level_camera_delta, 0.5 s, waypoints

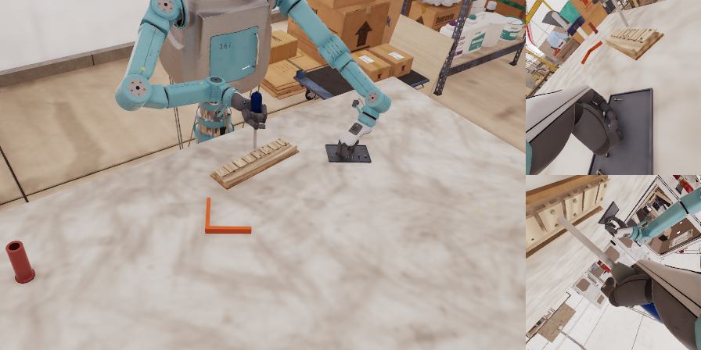R 44 887 1314, 27 4 -96, 96 1 27, 0, tips 37 63 103, 19 34 73, 6 33 72. L 349 1061 1392, 0 100 0, 72 0 69, 0, tips 18 -39 106, 20 -52 107, 7 -44 67. Base. Camera 1060, 4 64 77, 100 -6 0

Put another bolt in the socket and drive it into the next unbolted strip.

R500499500501500500500t498502499i503512482m500511485 L500486501t500499500i500503499m500500501
